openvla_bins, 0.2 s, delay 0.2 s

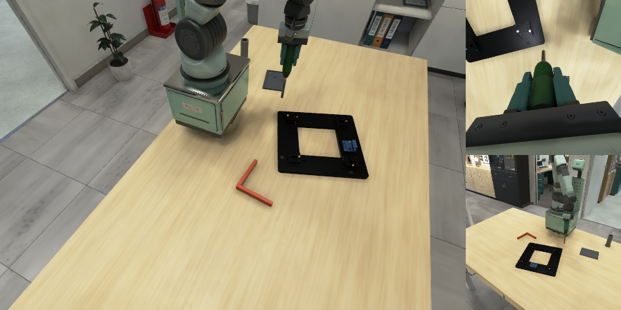R 197 -336 891, 1 62 79, -99 -12 11, 33. Camera 743, -1 -61 -79

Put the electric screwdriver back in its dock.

117 98 141 128 144 148 0
